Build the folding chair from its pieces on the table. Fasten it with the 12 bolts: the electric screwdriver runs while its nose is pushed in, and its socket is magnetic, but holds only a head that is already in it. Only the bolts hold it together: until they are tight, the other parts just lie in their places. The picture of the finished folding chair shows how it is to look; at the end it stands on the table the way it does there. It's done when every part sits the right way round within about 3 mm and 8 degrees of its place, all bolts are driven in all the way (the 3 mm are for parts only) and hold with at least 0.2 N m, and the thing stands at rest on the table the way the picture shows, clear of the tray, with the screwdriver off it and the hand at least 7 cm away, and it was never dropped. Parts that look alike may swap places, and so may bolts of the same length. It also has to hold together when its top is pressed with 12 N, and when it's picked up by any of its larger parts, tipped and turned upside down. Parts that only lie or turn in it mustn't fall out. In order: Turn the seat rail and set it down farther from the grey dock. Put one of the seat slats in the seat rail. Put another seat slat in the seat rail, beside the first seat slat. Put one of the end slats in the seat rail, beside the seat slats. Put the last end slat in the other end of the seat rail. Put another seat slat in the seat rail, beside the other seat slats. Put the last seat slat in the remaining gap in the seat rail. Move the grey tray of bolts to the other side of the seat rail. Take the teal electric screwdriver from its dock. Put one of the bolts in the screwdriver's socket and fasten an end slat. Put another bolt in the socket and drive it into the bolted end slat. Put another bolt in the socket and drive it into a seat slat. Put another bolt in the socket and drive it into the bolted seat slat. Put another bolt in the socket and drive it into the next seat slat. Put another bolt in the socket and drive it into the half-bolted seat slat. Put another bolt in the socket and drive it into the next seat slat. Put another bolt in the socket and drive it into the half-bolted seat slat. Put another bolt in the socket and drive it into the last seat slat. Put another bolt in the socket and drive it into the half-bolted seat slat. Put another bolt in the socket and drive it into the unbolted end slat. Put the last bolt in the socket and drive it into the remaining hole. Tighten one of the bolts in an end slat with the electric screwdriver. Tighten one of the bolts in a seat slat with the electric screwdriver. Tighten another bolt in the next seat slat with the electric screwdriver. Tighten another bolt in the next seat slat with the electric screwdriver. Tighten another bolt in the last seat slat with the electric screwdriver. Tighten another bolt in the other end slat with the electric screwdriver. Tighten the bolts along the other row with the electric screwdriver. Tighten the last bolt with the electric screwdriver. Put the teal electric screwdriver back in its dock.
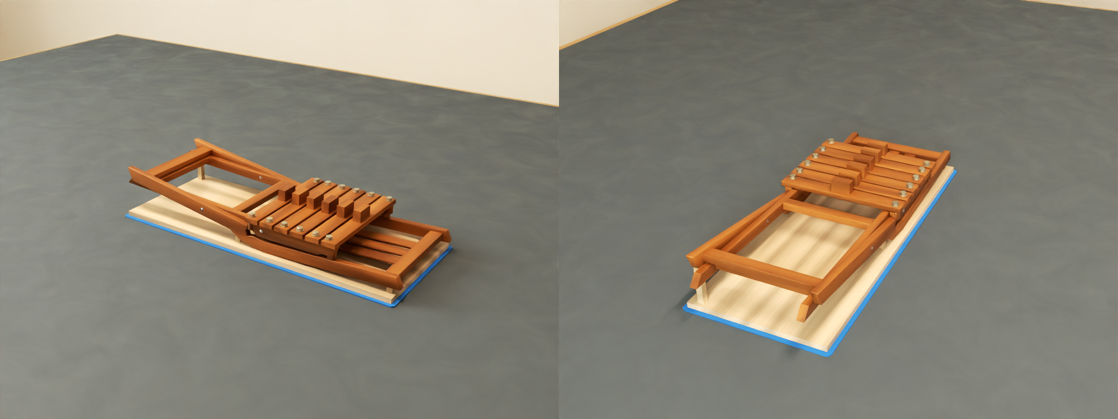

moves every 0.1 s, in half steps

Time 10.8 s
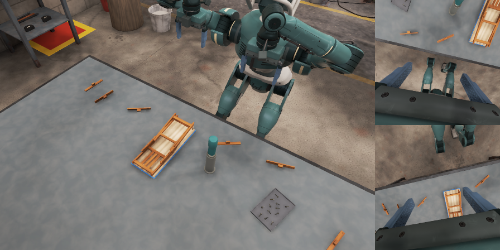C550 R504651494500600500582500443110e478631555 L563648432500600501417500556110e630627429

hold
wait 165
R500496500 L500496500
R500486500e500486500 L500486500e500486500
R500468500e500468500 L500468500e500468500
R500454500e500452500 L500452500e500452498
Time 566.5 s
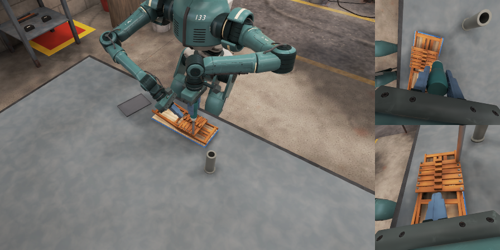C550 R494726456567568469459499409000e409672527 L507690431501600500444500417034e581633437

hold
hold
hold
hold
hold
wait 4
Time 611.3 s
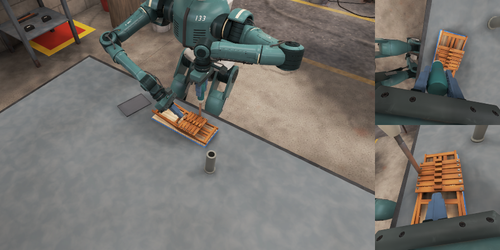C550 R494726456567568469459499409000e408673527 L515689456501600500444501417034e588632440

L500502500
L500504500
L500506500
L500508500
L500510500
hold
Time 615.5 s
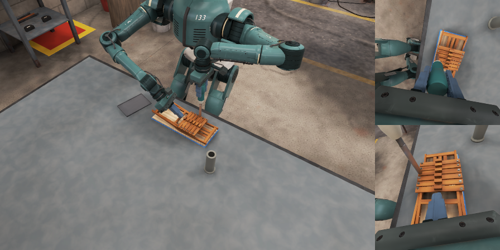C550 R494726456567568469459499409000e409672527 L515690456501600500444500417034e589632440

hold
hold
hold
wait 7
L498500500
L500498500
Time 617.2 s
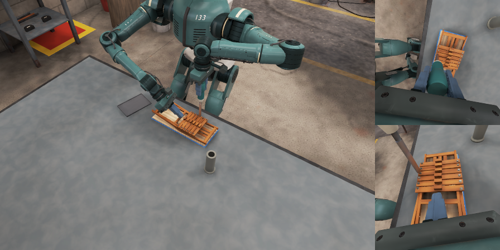C550 R494726456567568469459499409000e409672527 L515688456501600500444501417034e588631440

L495498503
L491500507
L486500510
L484500509
L489502506
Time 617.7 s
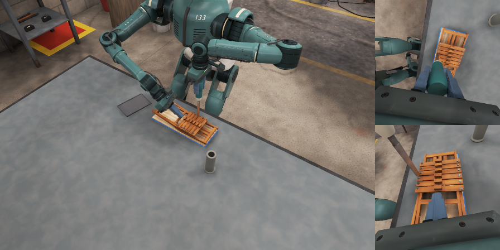C550 R494726456567568469459499409000e409672527 L513688458501600500444501417034e585630439

L493502503
L498504500
L500506500
L500506500
L500504500
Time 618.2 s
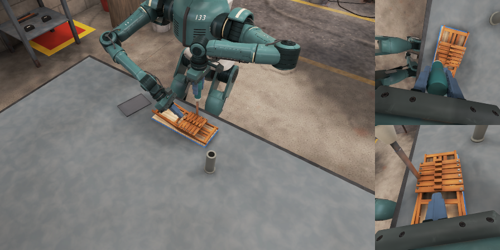C550 R494726456567568469459499409000e409672527 L512689459501600500444501417034e584630439

hold
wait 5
L500504500
L500506500
L500510498
L500510498
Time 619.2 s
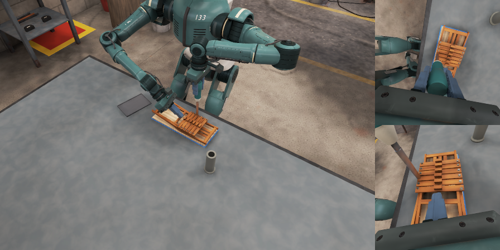C550 R494726456567568469459499409000e409672527 L512689459501600500444500417034e584631439

L500510498
L500510500
hold
L500508500
hold
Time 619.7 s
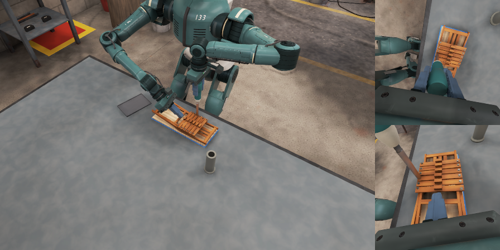C550 R494726456567568469459499409000e409672527 L512690458501600500444500417034e584631439

hold
hold
hold
L500508500
hold
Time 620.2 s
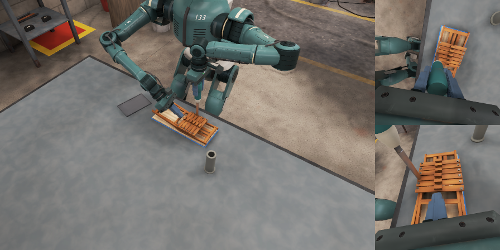C550 R494726456567568469459499409000e409672527 L512690458501600500444500417034e584631439

hold
hold
hold
hold
L500508500
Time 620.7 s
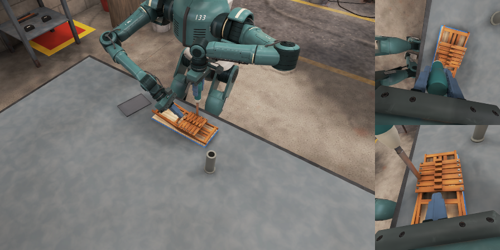C550 R494726456567568469459499409000e409672527 L512691459501600500444500417034e584631439

hold
hold
hold
hold
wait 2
L500504500
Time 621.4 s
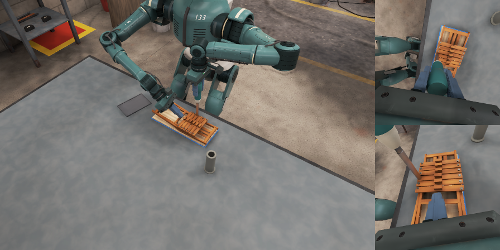C550 R494726456567568469459499409000e409672527 L512691459501600500444500417034e584631439

L500502500
L500500500
L500498500
hold
hold
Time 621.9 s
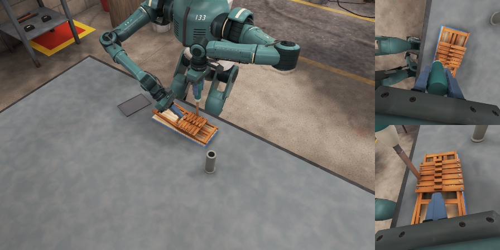C550 R494726456567568469459500409000e409672527 L512690459501600500444500417034e584631439

hold
hold
hold
hold
hold
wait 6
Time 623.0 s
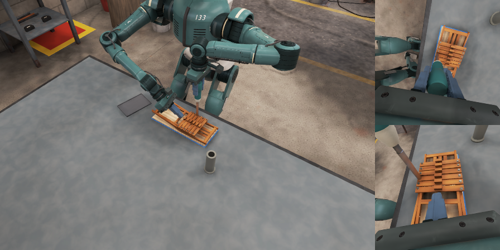C550 R494726456567568469459499409000e409672527 L512690459501600500444500417034e584631439

hold
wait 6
L500500500
L500498500
L500492500
L500486500
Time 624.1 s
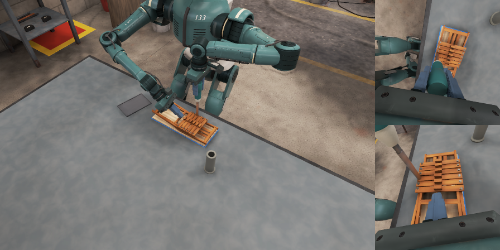C550 R494726456567568469459500409000e409672527 L512689459501600500444500417034e584631439

L500482500
L498488500
L496494499
L494496501
L491498505
